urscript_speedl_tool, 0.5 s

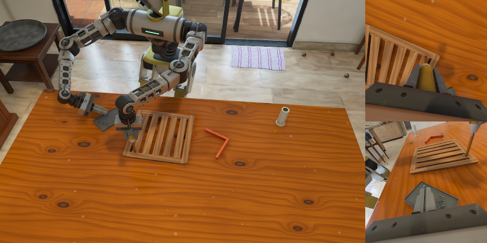R -400 1108 992, 88 47 -6, -7 -1 -100, 2. L -228 1034 776, -1 100 -1, -100 -1 -2, 31. Base. Camera 1171, 0 77 64, 100 0 0

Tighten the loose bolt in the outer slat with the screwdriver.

speedl(in_tool([0.000, 0.000, 0.000, 0.00, 0.00, 0.00]), a=5) # right
rq_move(254) # right
speedl(in_tool([-0.001, -0.002, 0.015, 0.00, 0.00, 0.00]), a=5) # left
rq_move(206) # left
set_base([0.000, 0.000, 0.000])
